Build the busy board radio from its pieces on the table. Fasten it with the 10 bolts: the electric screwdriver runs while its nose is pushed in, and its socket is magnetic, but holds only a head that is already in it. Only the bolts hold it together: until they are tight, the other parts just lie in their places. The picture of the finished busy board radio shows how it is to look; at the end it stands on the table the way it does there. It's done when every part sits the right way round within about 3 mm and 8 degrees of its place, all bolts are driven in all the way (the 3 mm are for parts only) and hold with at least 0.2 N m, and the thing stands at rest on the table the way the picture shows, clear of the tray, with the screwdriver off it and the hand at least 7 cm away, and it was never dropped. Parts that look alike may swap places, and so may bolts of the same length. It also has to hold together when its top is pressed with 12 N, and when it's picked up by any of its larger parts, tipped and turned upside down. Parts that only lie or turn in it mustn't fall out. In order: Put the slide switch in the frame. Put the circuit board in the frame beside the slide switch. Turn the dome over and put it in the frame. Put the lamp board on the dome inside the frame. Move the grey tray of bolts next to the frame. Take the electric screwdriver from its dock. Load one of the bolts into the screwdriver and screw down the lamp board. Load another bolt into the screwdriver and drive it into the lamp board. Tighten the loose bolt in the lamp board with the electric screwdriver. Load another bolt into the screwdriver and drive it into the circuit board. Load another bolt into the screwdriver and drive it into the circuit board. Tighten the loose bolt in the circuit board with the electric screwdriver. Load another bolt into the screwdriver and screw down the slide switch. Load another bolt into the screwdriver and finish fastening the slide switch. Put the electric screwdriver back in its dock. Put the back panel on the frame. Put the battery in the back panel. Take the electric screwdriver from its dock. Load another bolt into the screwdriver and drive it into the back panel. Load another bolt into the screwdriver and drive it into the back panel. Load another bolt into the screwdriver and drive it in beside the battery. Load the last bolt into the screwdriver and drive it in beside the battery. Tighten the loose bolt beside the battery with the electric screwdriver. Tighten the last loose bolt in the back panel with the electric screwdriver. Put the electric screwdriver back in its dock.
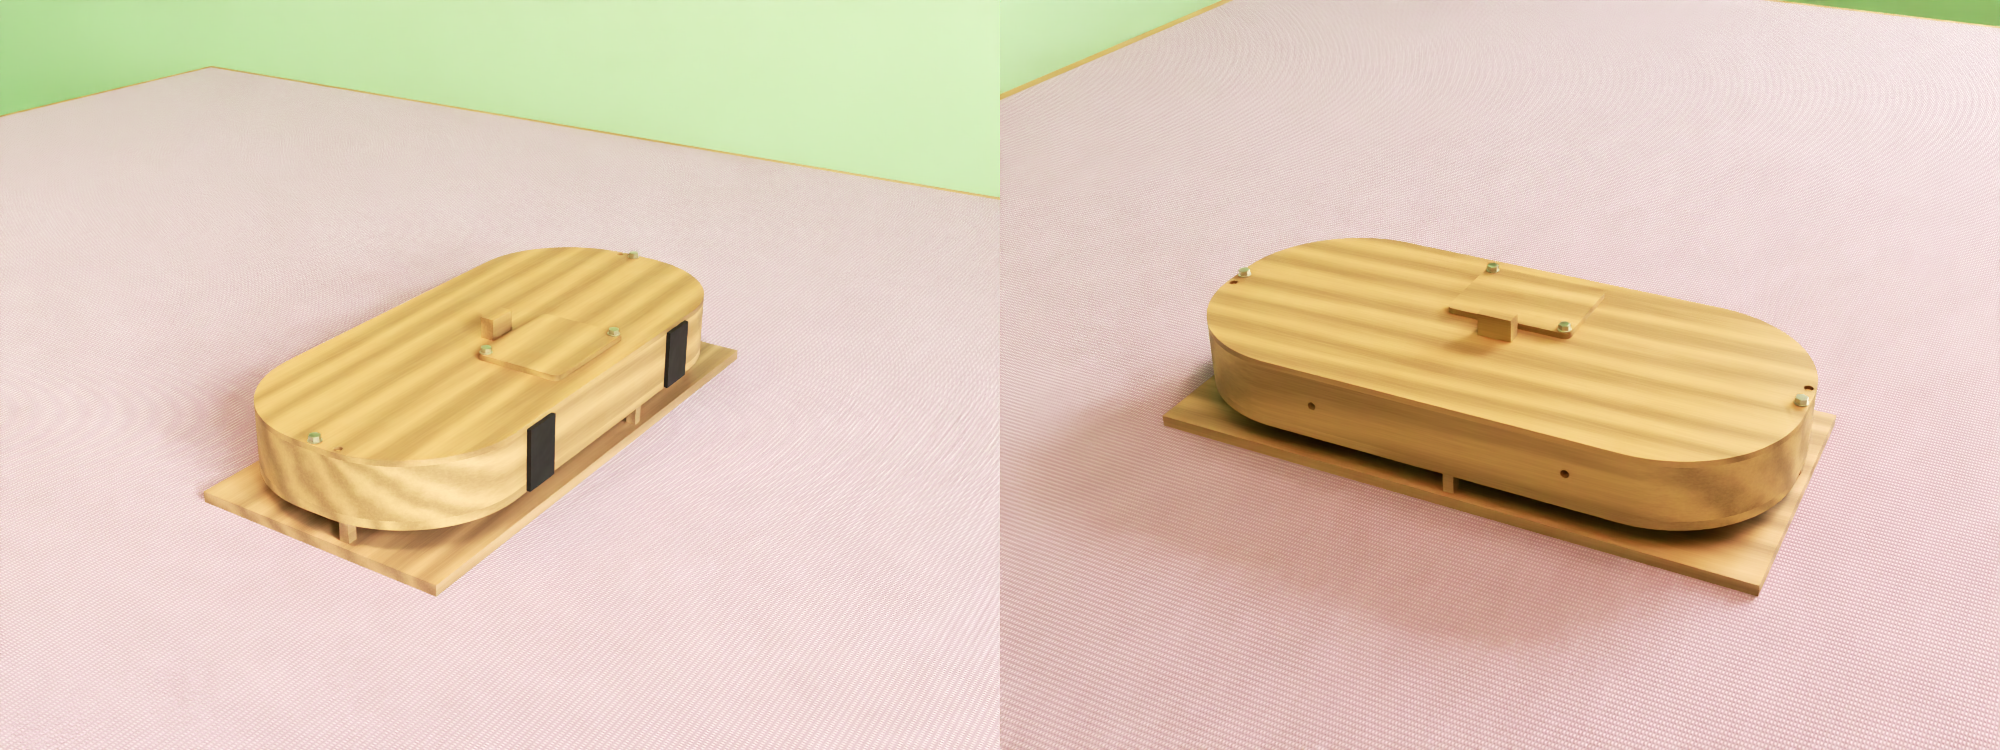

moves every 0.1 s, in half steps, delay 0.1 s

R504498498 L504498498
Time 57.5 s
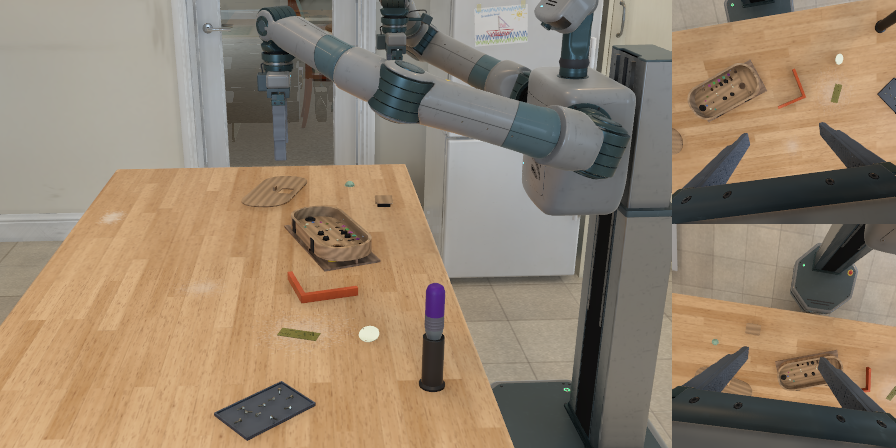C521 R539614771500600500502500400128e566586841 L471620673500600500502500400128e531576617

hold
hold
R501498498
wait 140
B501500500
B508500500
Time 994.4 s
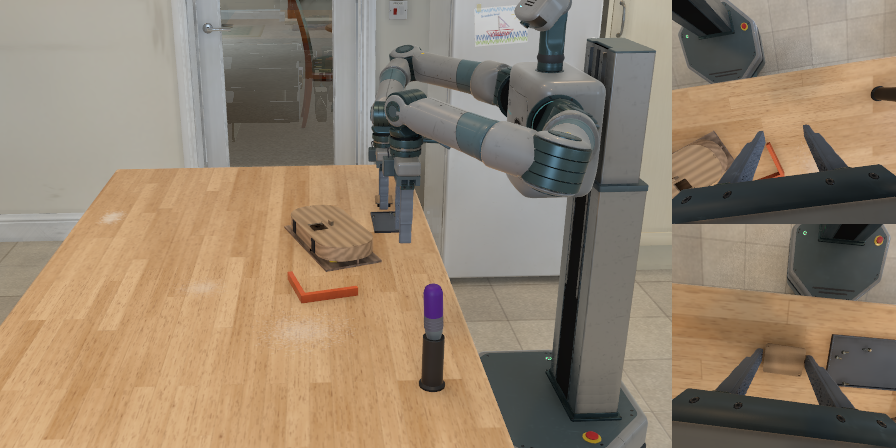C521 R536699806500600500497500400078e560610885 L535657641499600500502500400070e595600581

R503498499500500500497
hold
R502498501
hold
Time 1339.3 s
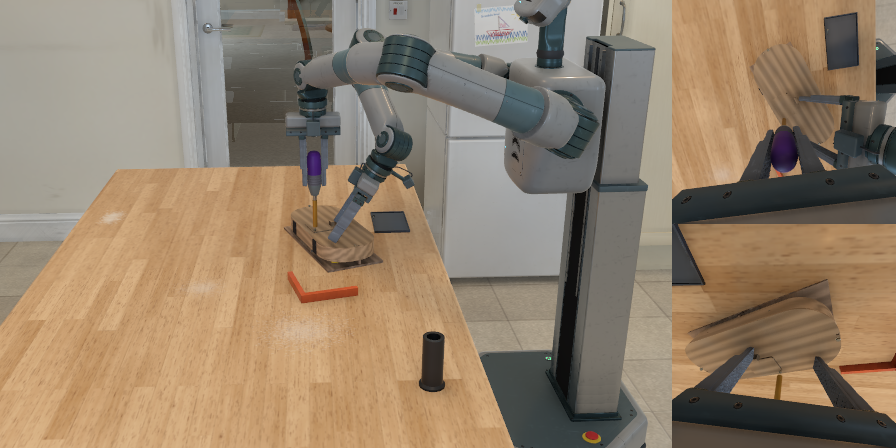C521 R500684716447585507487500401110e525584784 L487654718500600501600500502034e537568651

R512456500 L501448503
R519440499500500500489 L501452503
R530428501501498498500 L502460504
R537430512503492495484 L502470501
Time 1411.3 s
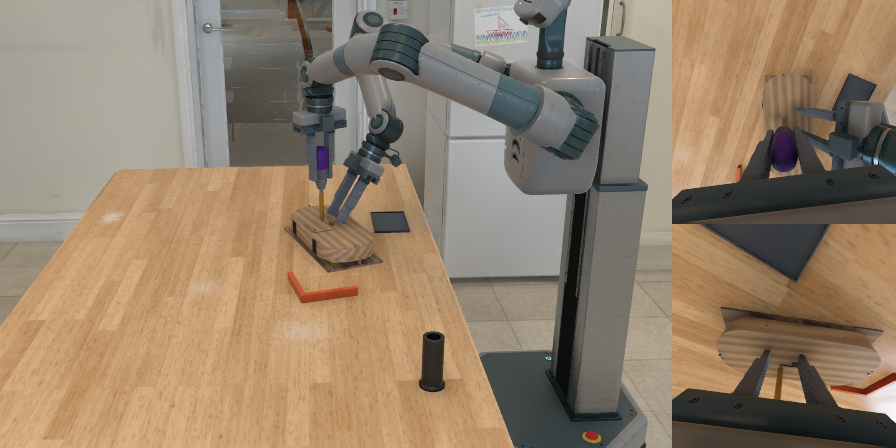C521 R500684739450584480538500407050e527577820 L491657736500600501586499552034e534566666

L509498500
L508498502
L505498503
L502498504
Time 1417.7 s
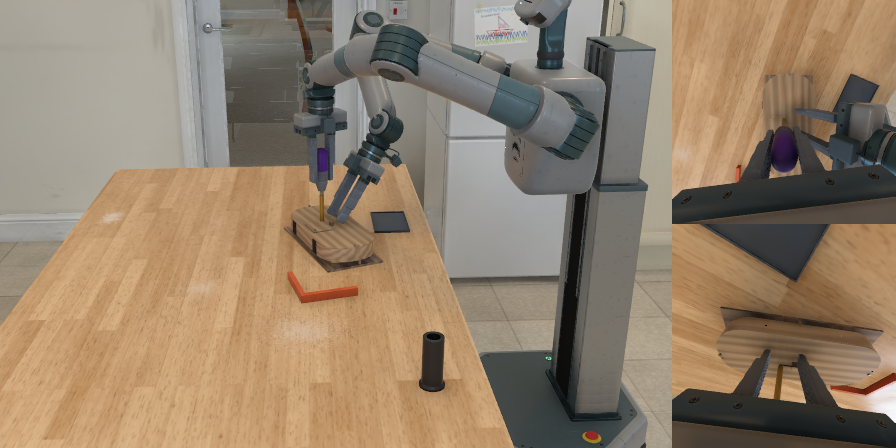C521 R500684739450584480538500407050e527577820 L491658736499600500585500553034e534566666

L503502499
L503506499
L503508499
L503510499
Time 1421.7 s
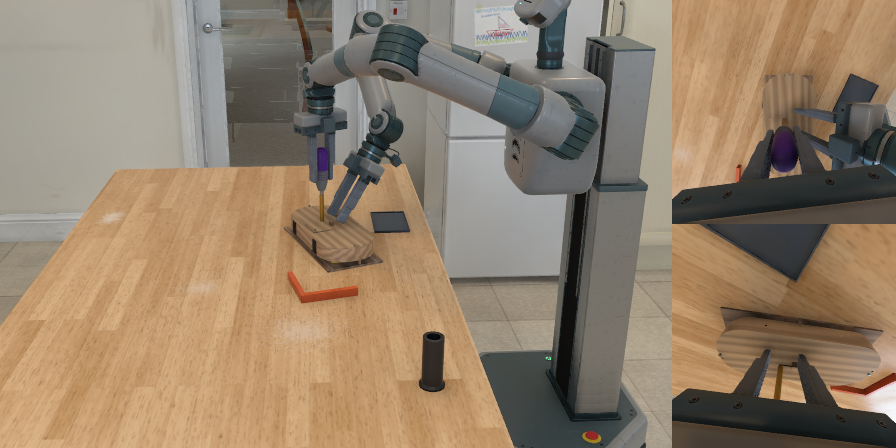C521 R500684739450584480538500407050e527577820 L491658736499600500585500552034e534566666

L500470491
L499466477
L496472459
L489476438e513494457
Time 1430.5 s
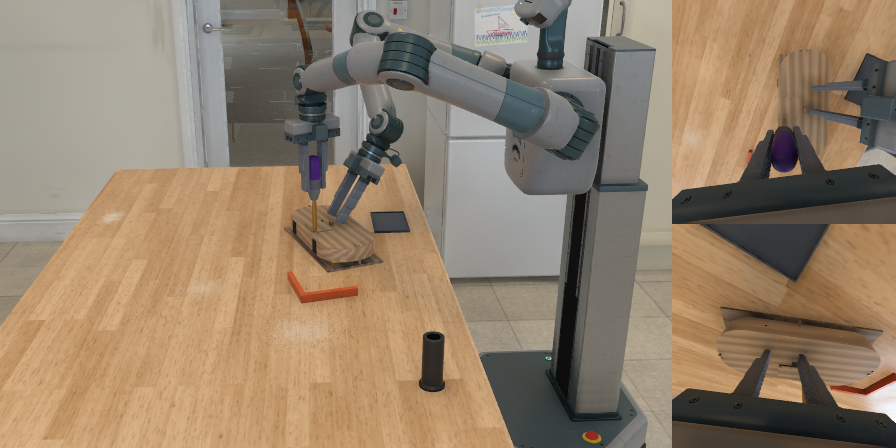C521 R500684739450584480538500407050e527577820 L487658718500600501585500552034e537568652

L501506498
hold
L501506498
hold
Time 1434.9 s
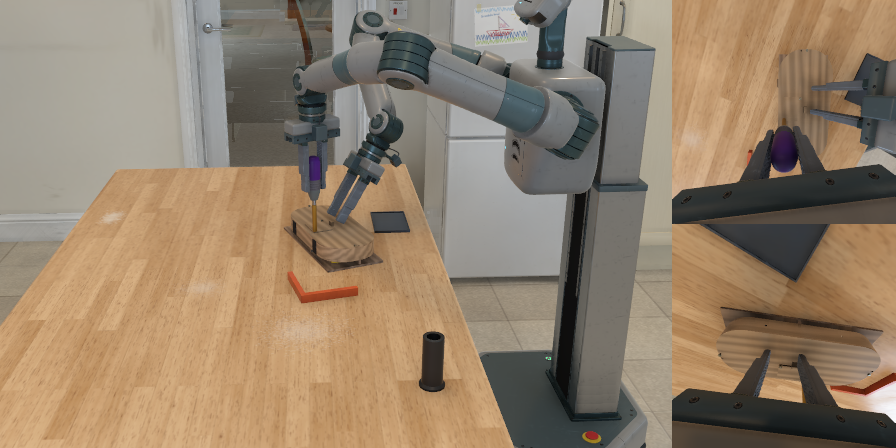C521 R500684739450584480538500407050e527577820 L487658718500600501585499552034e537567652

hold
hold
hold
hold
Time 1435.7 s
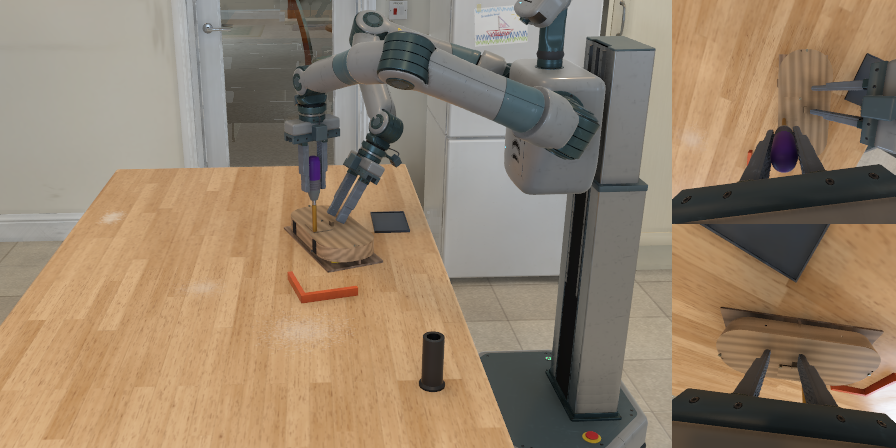C521 R500684739450584480538500407050e527577820 L487658718500600501585499552034e537567652

hold
hold
hold
hold
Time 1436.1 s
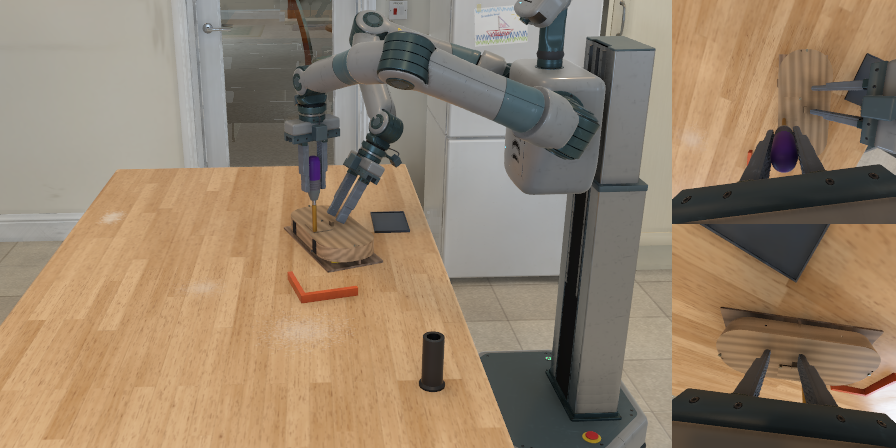C521 R500684739450584480538500407050e527577820 L487658718500600501585499552034e537567652

hold
L503496499
L502492501
L502486501
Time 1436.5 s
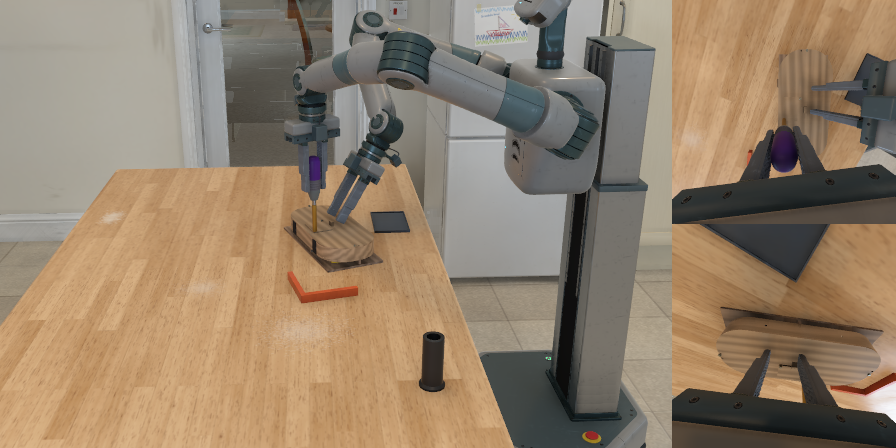C521 R500684739450584480538500407050e527577820 L487658718500600501585499552034e537567652

L501478503
L501470507
L502470522
L500472537
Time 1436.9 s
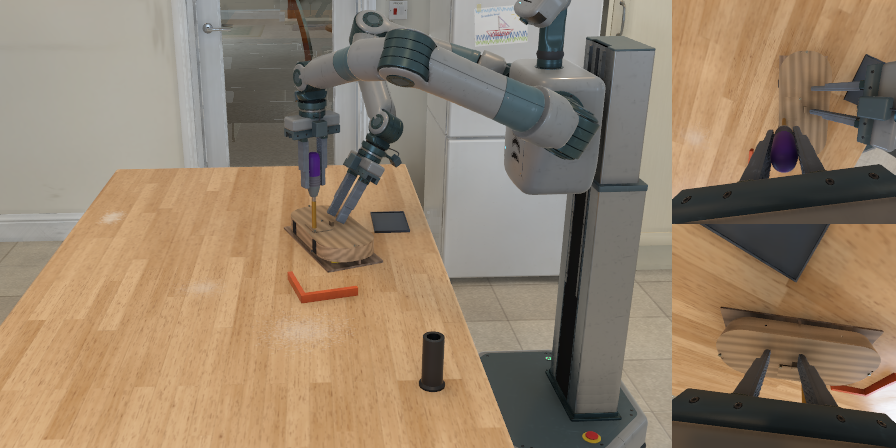C521 R500684739450584480538500407050e527577820 L487655719499600501585500552034e537566652

L499478559
L498484577
L497488590e480504583
L496490597
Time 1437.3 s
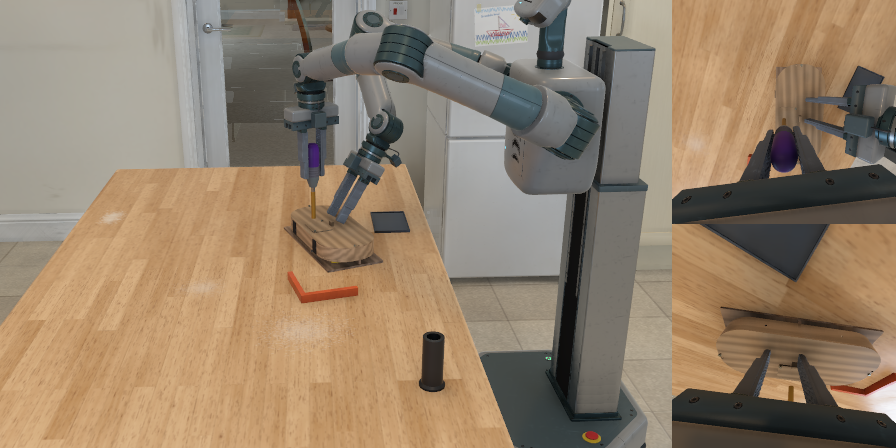C521 R500684739450584480538500407050e527577820 L486652728500600500585500552034e536565659

L495492598
L495494601
L495494601
L498494600
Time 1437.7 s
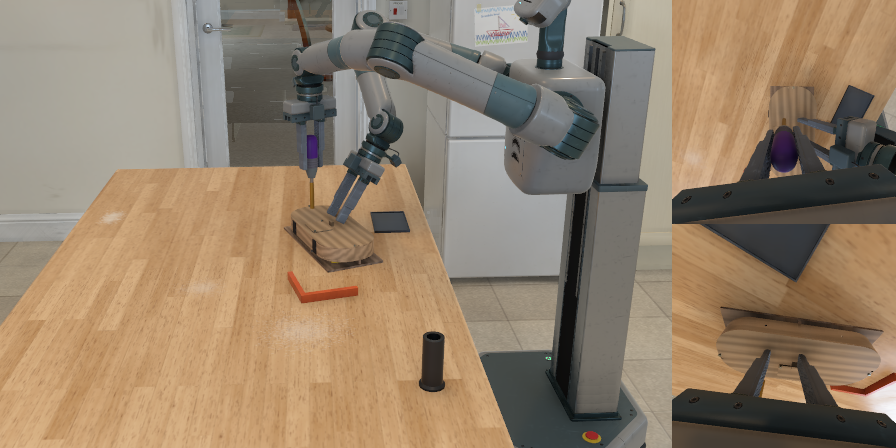C521 R500684739450584480538500407050e527577820 L485651744500600500585500552034e533566674

L499498594
L501502583e496518580
L501512563
L501518539
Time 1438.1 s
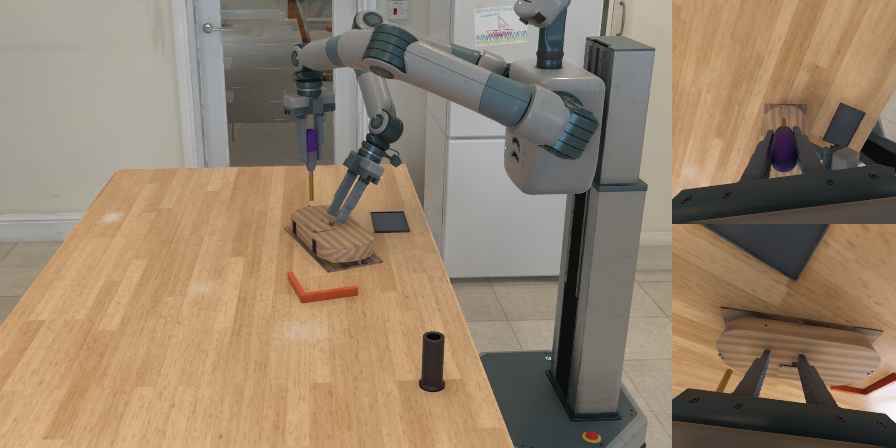C521 R500684739450584480538500407050e527577820 L484652760500600500585500552034e532569688

L500520521
L501516507
L501510503
hold
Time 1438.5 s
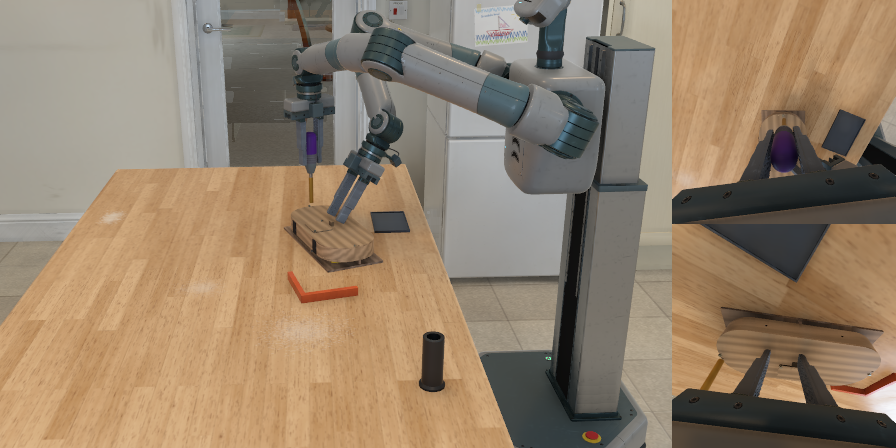C521 R500684739450584480538500407050e527577820 L484655763500600500585500552034e531571693

hold
hold
hold
hold
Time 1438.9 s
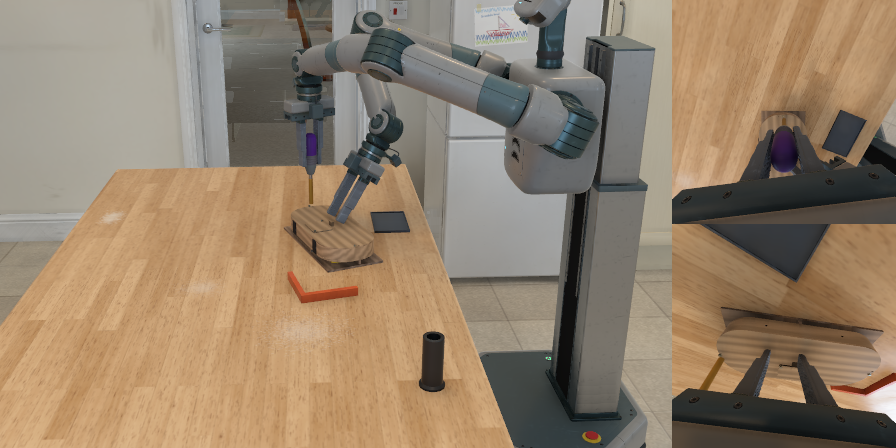C521 R500684739450584480538500407050e527577820 L484656764499600501585500552034e531572694

hold
hold
hold
hold
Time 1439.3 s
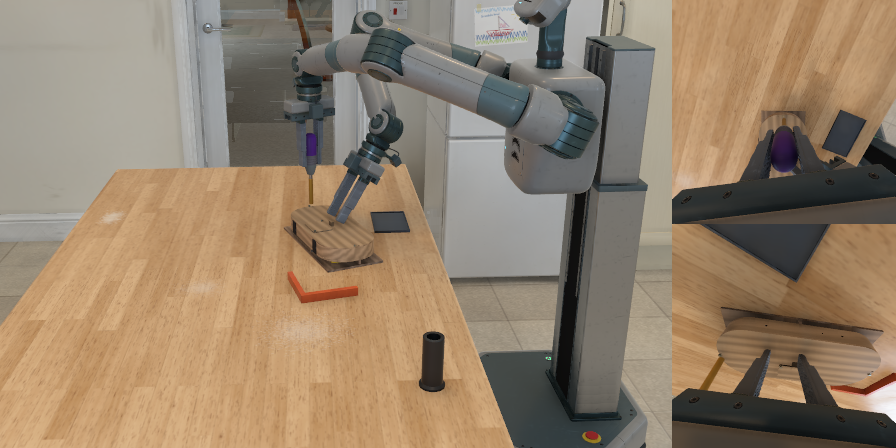C521 R500684739450584480538500407050e527577820 L484656764500600501585500552034e531572694

hold
hold
hold
hold
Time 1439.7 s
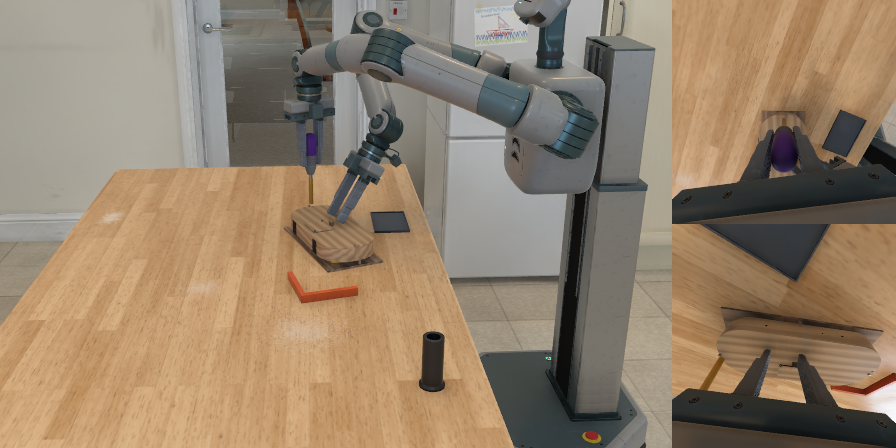C521 R500684739450584480538500407050e527577820 L484656764500600501585500552034e531572694

hold
hold
hold
hold
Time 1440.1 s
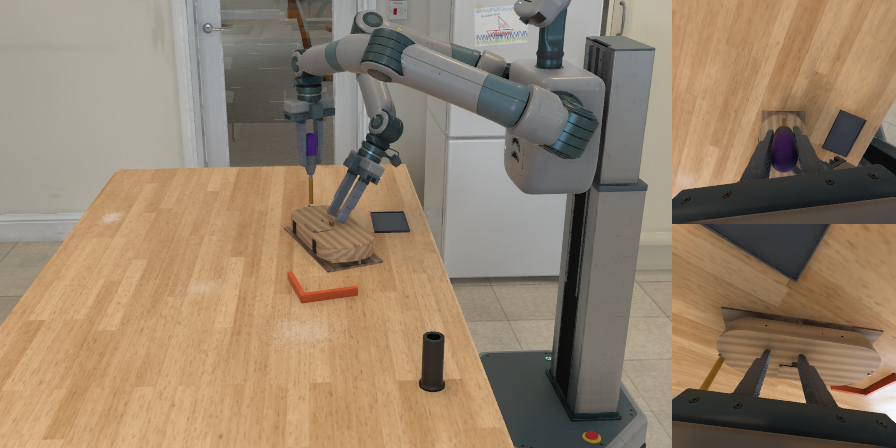C521 R500684739450584480538500407050e527577820 L484656764500600501585500552034e531572694

hold
hold
hold
hold
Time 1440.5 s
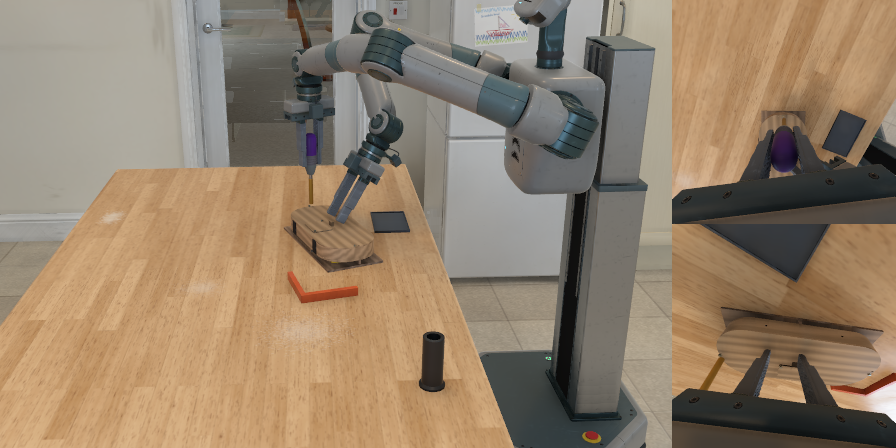C521 R500684739450584480538500407050e527577820 L484656764500600501585500552034e531572694

hold
hold
hold
hold
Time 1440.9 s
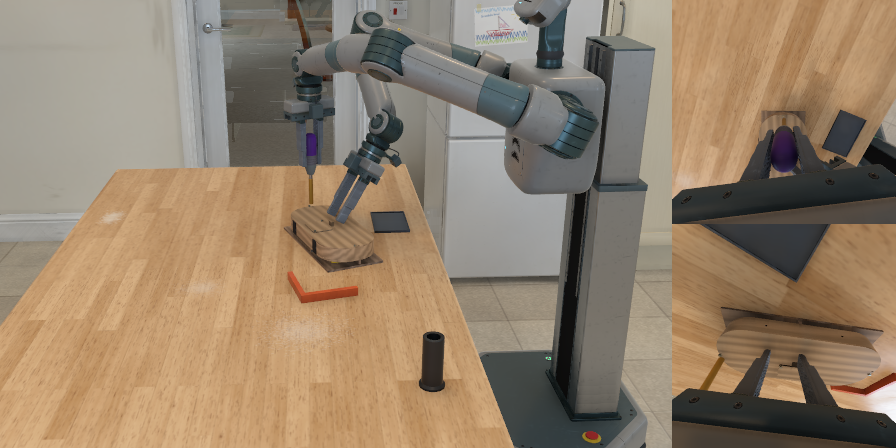C521 R500684739450584480538500407050e527577820 L484656764500600501585500552034e531572694

hold
hold
hold
hold
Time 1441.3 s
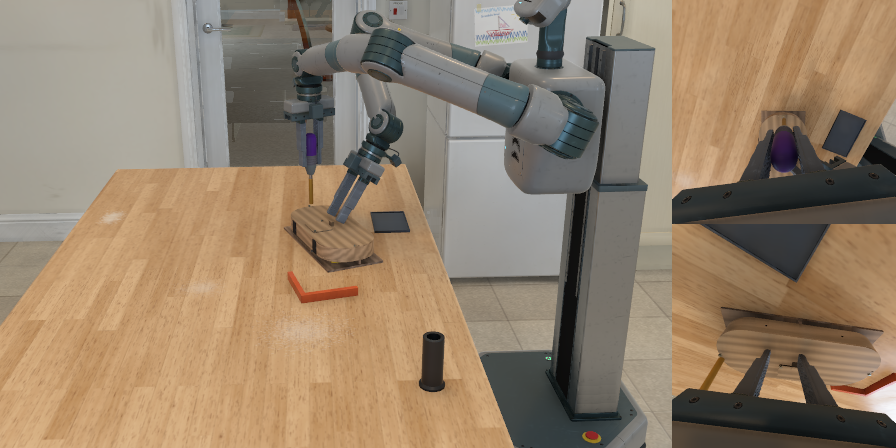C521 R500684739450584480538500407050e527577820 L484656764500600501585500552034e531572694

hold
hold
hold
hold
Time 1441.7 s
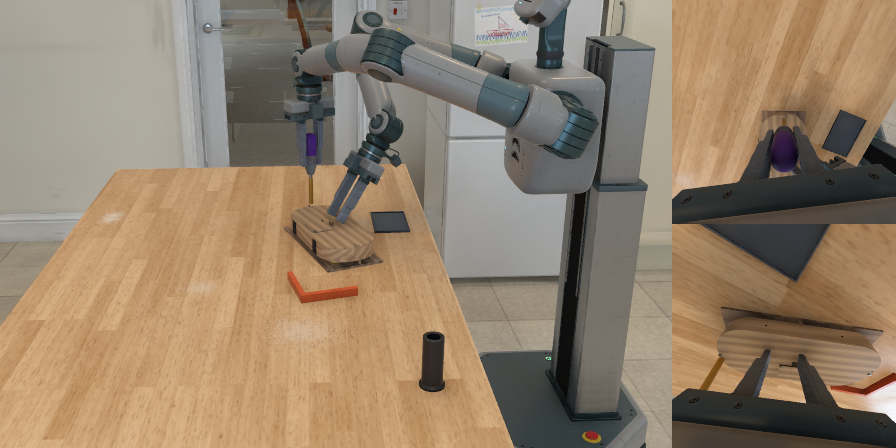C521 R500684739450584480538500407050e527577820 L484656764500600501585500552034e531572694

hold
hold
hold
hold
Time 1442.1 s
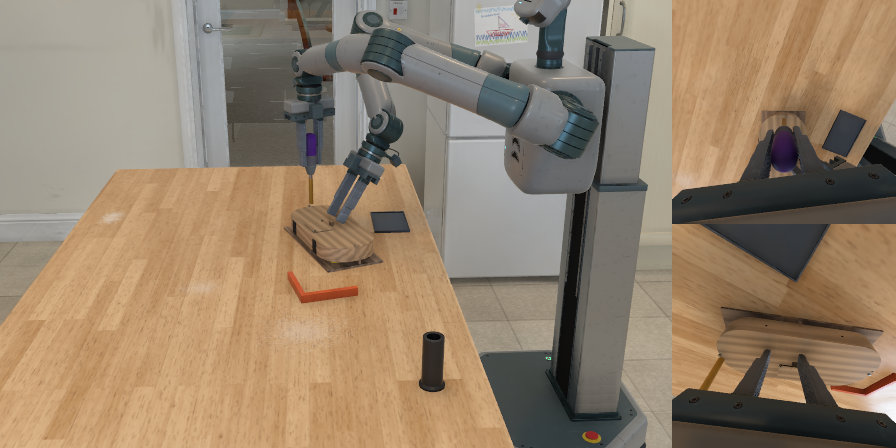C521 R500684739450584480538500407050e527577820 L484656764500600501585500552034e531572694

hold
hold
L501496503
L497498505
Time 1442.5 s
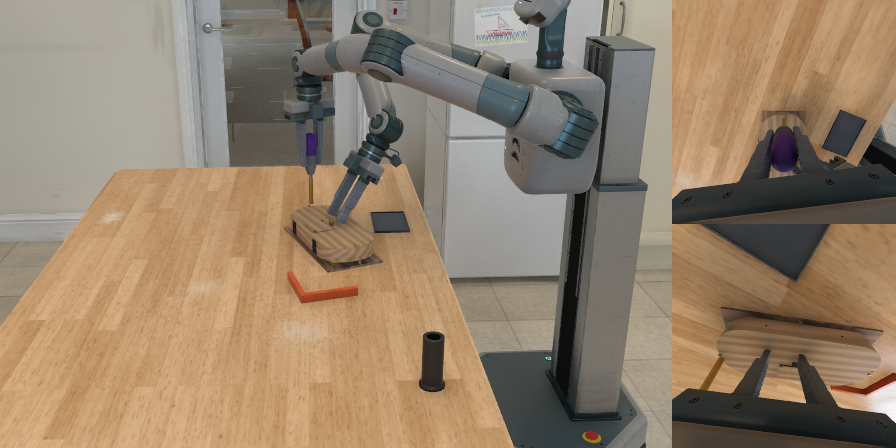C521 R500684739450584480538500407050e527577820 L484656764500600501585500552034e531572694

L496498507
L497498505
L499500502
hold
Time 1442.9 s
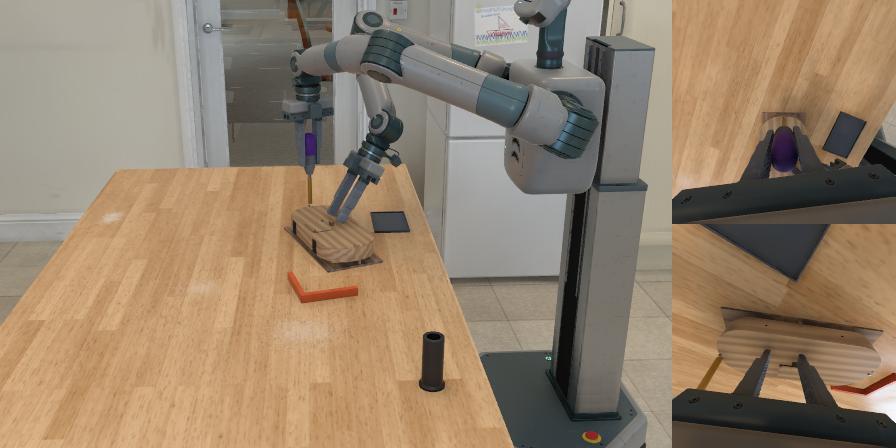C521 R500684739450584480538500407050e527577820 L483656765500600500585500552034e531573695

L501502498
L501502498
L503504499
L503504499
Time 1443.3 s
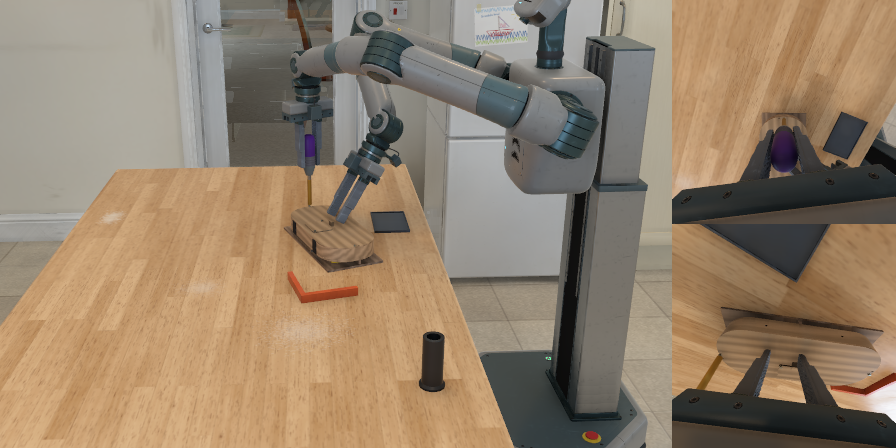C521 R500684739450584480538500407050e527577820 L483657765500600501585500552034e531573695

hold
L501502498
L499504497
L500504496
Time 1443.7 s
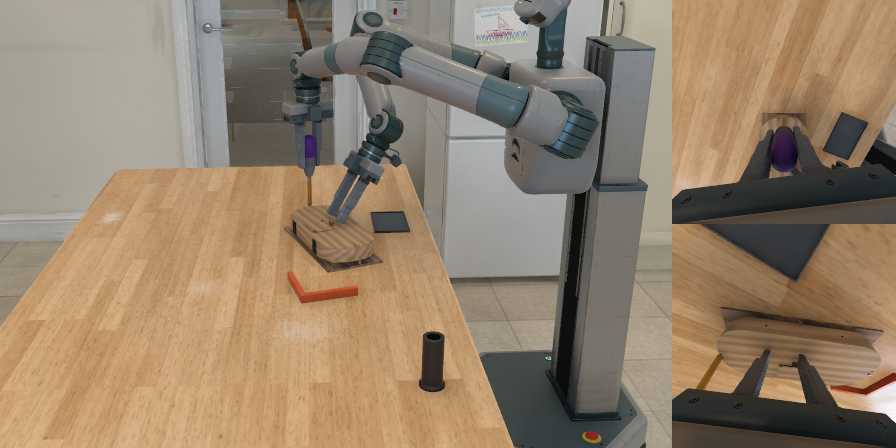C521 R500684739450584480538500407050e527577820 L483657765500600501585500552034e531573695

L503504495
L505504496
hold
L506504497
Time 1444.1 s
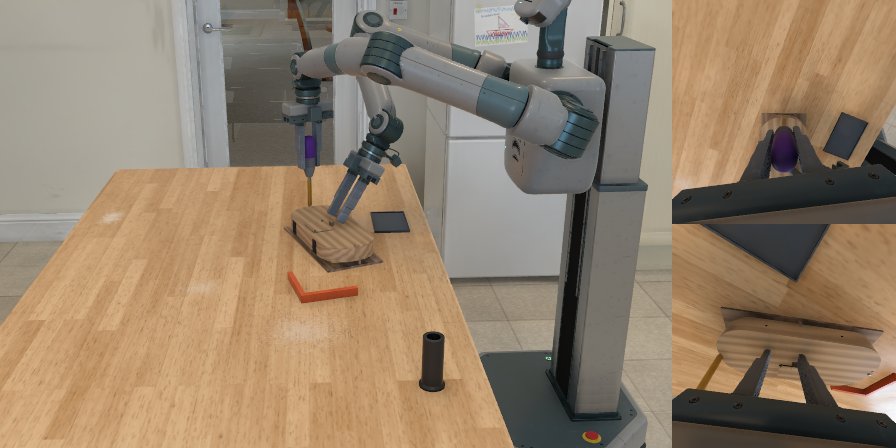C521 R500684739450584480538500407050e527577820 L483658765499600501585500552034e530574695

L505504499
L503504499
hold
L500504500
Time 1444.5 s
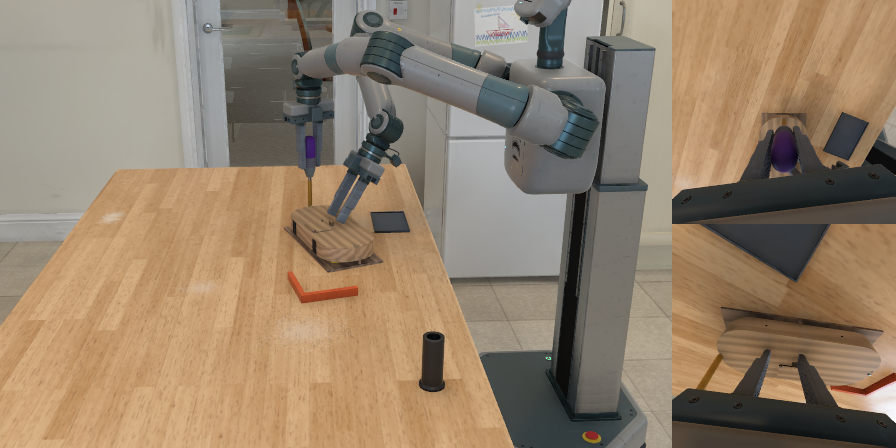C521 R500684739450584480538500407050e527577820 L483658765499600501585501552034e531573695

hold
L501504498
L502504497
hold
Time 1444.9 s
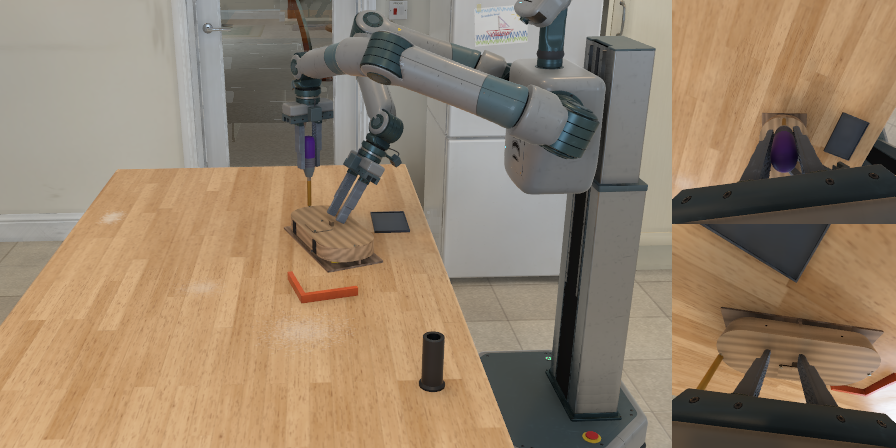C521 R500684739450584480538500407050e527577820 L483658765499600500585501552034e531574695

hold
L506504497
hold
L505506499
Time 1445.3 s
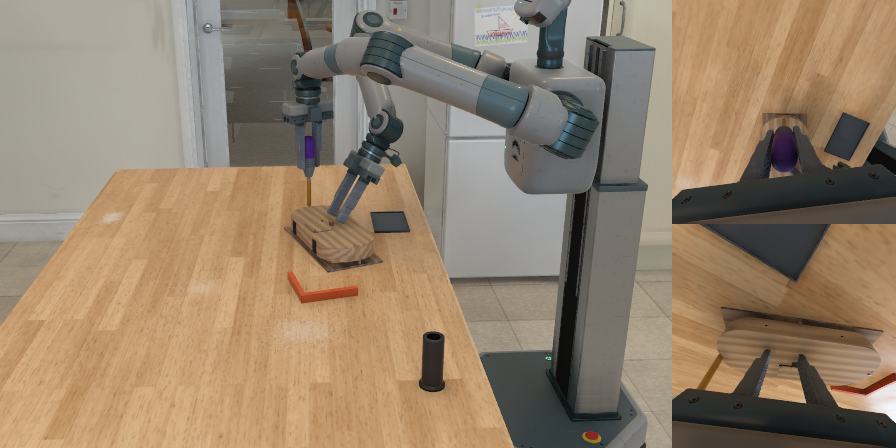C521 R500684739450584480538500407050e527577820 L483658765498600501585501552034e531573695

hold
L504508500
L504510500
hold
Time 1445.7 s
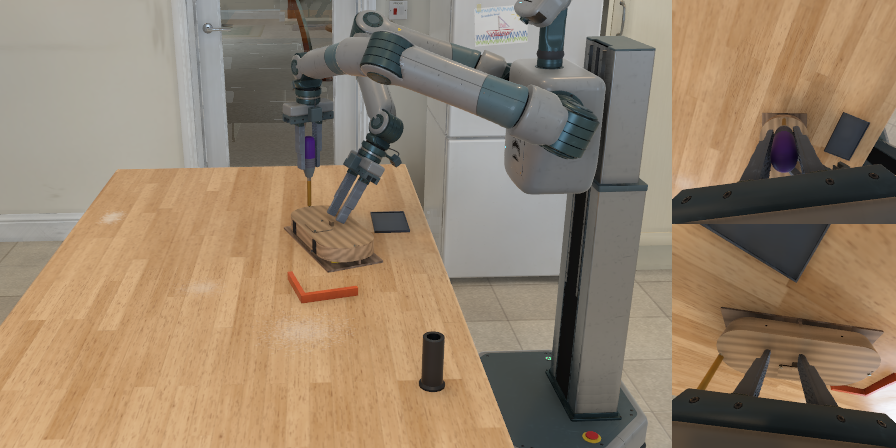C521 R500684739450584480538500407050e527577820 L483658765499600500585501552034e531573695

hold
hold
hold
L504508498
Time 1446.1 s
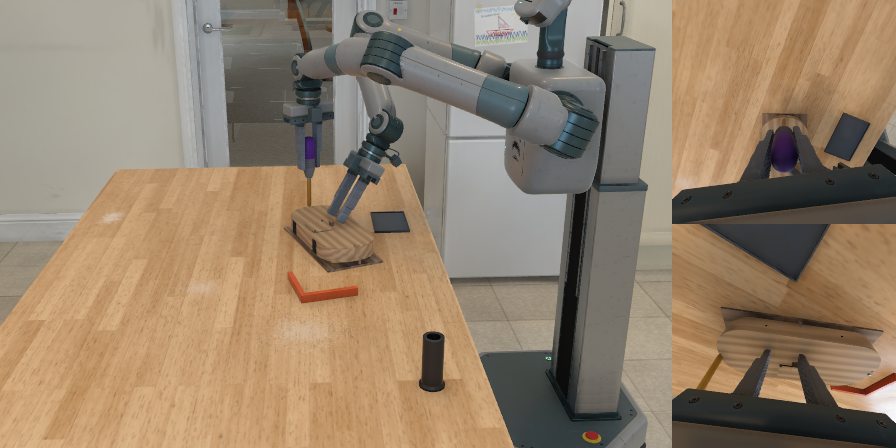C521 R500684739450584480538500407050e527577820 L483658765498600501585501552034e530574695

hold
L505510496
hold
hold
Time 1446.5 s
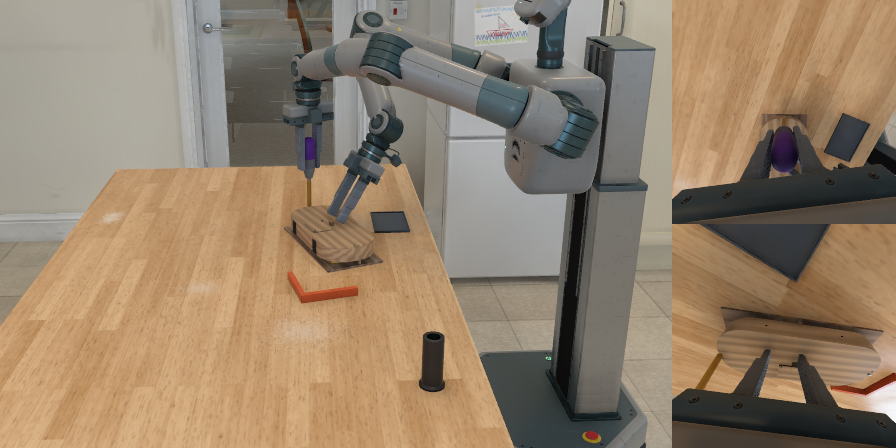C521 R500684739450584480538500407050e527577820 L483659765499600501585500552034e530574695

hold
hold
hold
L505508496
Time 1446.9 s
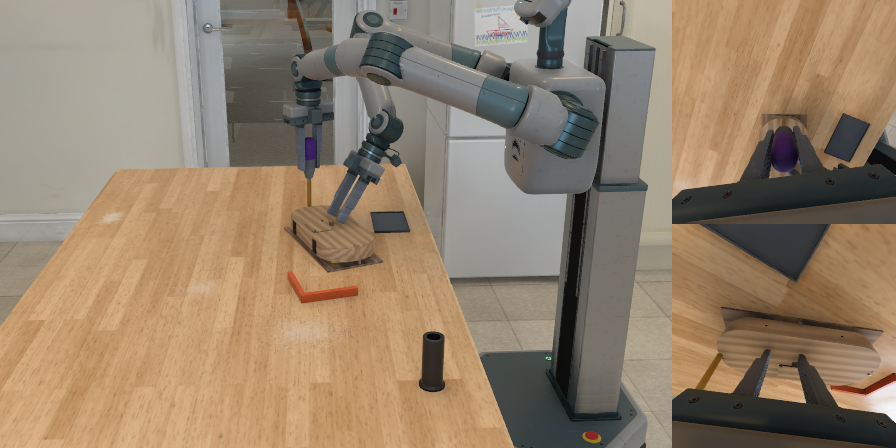C521 R500684739450584480538500407050e527577820 L483659765498600501585501552034e530574694

hold
hold
L505506496
hold
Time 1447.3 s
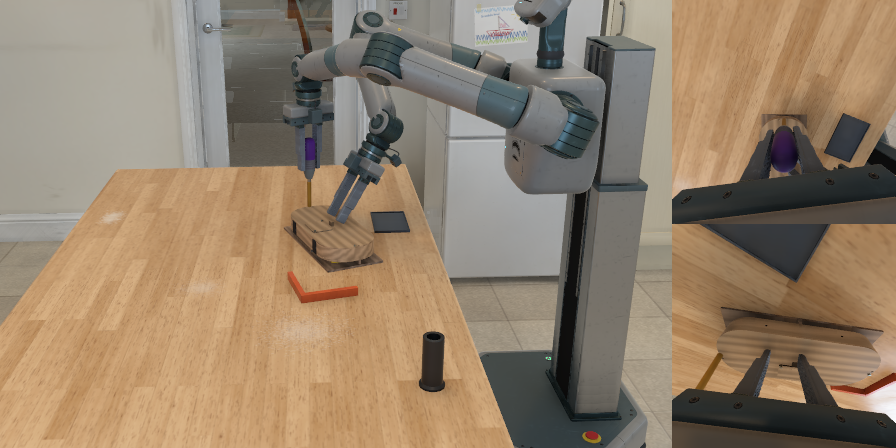C521 R500684739450584480538500407050e527577820 L483659765498600502585501552034e530574694

hold
hold
L504506498
hold
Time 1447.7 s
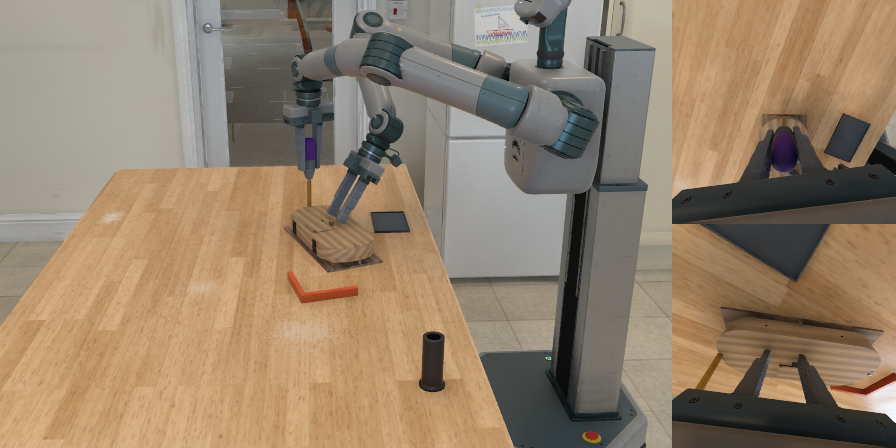C521 R500684739450584480538500407050e527577820 L483659765498600502585501552034e530574694

hold
L505506496
L505504496
L505500496
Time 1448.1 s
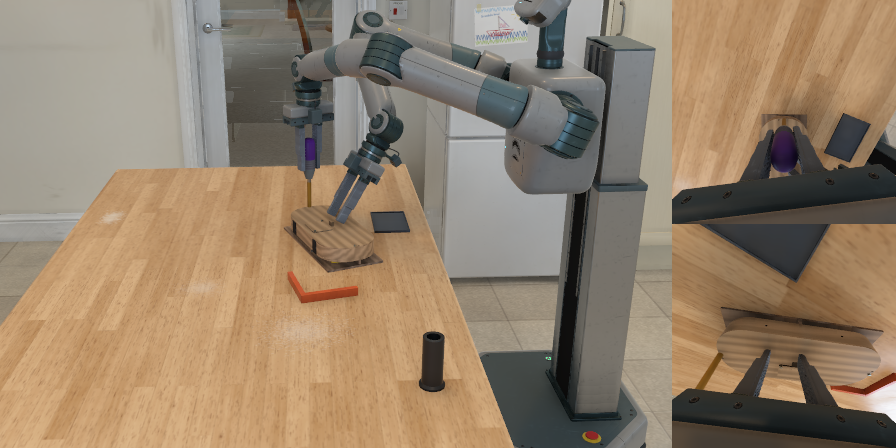C521 R500684739450584480538500407050e527577820 L483659765498600501585501552034e530574695

L505496496
L505496496
hold
L505502496
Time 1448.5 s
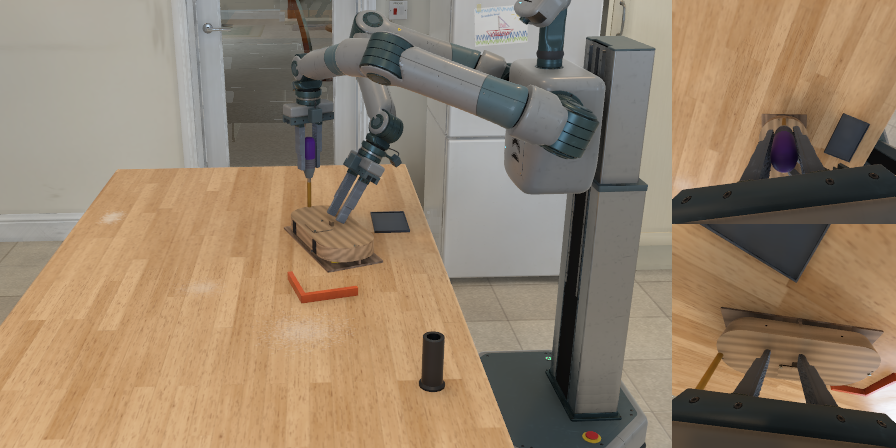C521 R500684739450584480538500407050e527577820 L483659765498600501585501553034e530574695

L505506496
L505510496
hold
hold
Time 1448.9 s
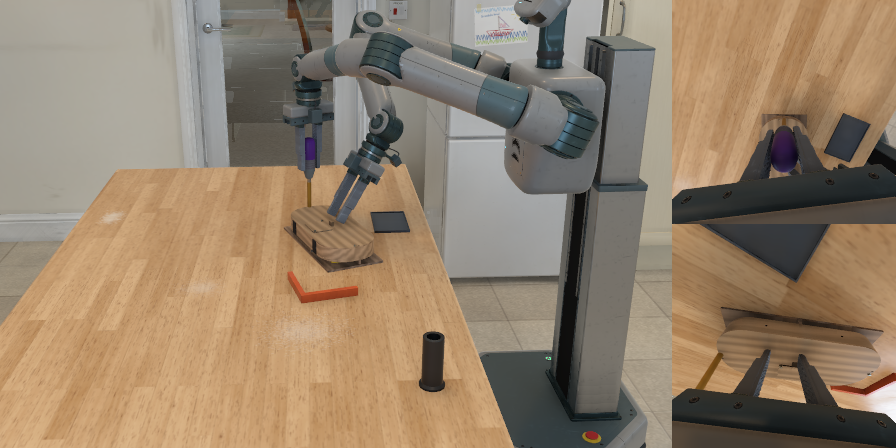C521 R500684739450584480538500407050e527577820 L483659765498600501585501553034e530574694

hold
hold
hold
L505502496
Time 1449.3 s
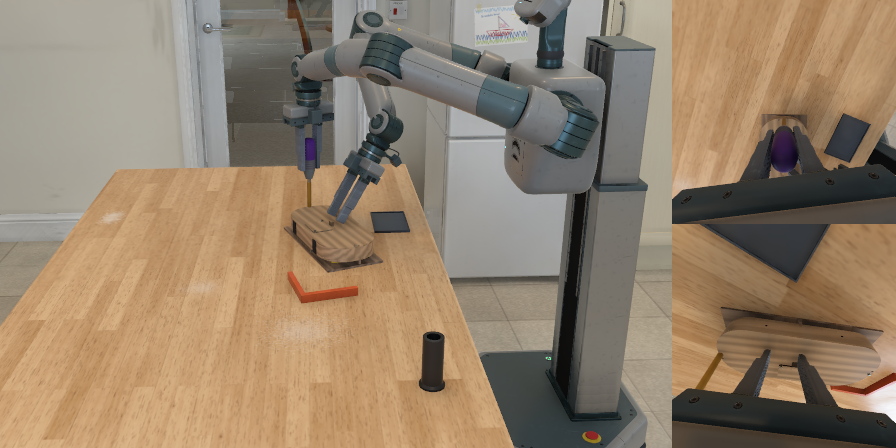C521 R500684739450584480538500407050e527577820 L483659765498600501585501553034e530574694

L505496496
L504494498
hold
hold
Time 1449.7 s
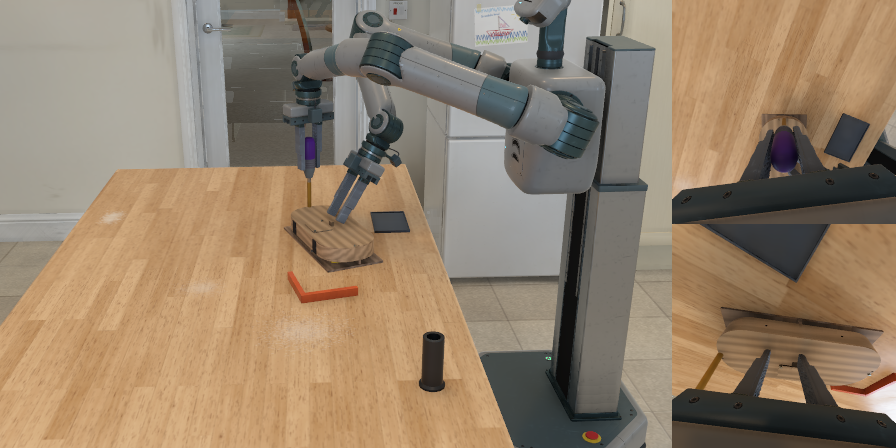C521 R500684739450584480538500407050e527577820 L483659765499600501585501552034e530574694

L505498496
hold
hold
hold
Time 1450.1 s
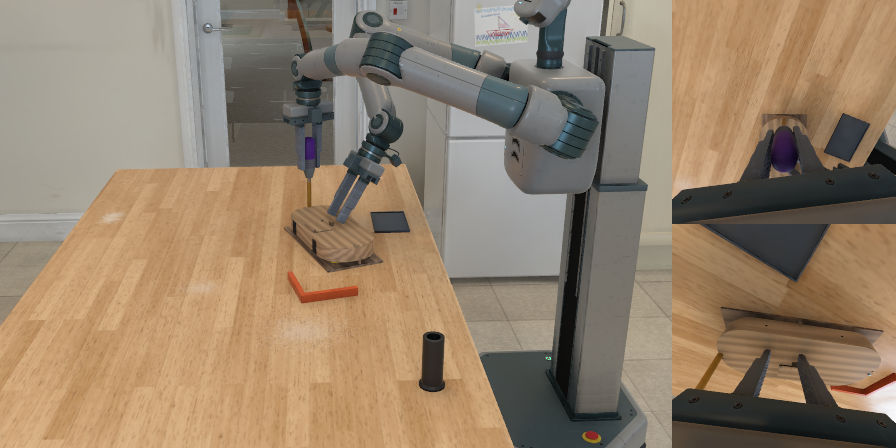C521 R500684739450584480538500407050e527577820 L483659765499600501585501552034e530574694

hold
hold
hold
hold
